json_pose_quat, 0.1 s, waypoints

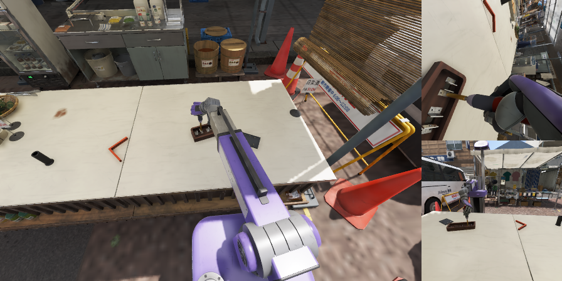R 772 167 917, 55 -23 -80, 25 96 -11, 9, tips 15 35 121, 22 61 123, 4 55 121, -13 55 120, -28 55 107. Base. Head -5 54. Camera 30 165 1653, 58 -5 -81, -9 -100 0
{"arm": {"position": [0.772, 0.167, 0.917], "rotation": [0.302, 0.103, 0.943, -0.090], "gripper": 0.009, "thumb": [0.015, 0.035, 0.121], "index": [0.022, 0.061, 0.123], "middle": [0.004, 0.055, 0.121], "ring": [-0.013, 0.055, 0.120], "little": [-0.028, 0.055, 0.107]}, "base": [0.000, 0.000, 0.000], "head": [-0.088, 0.942]}

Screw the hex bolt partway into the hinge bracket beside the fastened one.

{"arm": {"position": [0.771, 0.166, 0.918], "rotation": [0.303, 0.103, 0.943, -0.090], "gripper": 0.000, "thumb": [0.017, 0.047, 0.116], "index": [0.020, 0.052, 0.120], "middle": [0.004, 0.056, 0.121]}, "base": [0.000, -0.001, 0.000]}
